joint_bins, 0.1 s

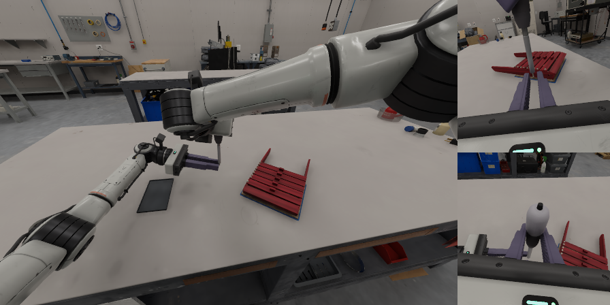R joints 121 -6 -112 83 -113 78 103, 610 51 228, 83 -14 -54, -17 -99 0, 29. L joints 54 21 -31 48 -64 84 -85, 598 67 91, 1 -98 -19, -100 -1 -1, 17. Torso joints 231. Base. Camera 158 3 457, 82 3 -57, 4 -100 0

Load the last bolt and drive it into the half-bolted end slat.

130 133 130 131 130 126 123 39 124 135 129 146 125 123 129 33 128 128 128 128
